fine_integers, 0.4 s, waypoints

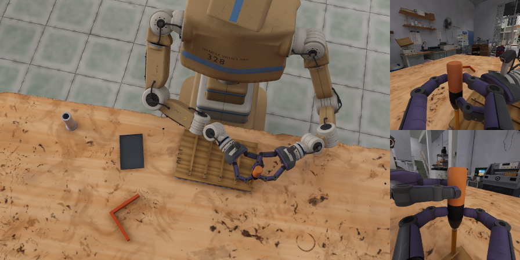R 512 157 148, 63 78 -1, 78 -63 0, 23, tips 0 -19 130, 0 21 130. L 507 154 189, 60 -80 0, -80 -60 0, 23, tips 0 21 145, 0 -19 145. Base. Camera 995 -35 1742, -37 -4 -93, -16 99 2
51208,15668,14789,-16983,-8121,-16890,2321,0,-1923,12956,0,2058,12992,50695,15434,18907,16642,-8322,16677,2309,0,2052,14456,0,-1917,14464,0,0,0

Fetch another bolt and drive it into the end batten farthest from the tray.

51179,15669,14615,-17005,-8110,-16866,845,0,-336,12064,0,-451,11392,50712,15420,18735,16650,-8321,16685,857,0,-430,13351,0,1659,12570,7,8,1
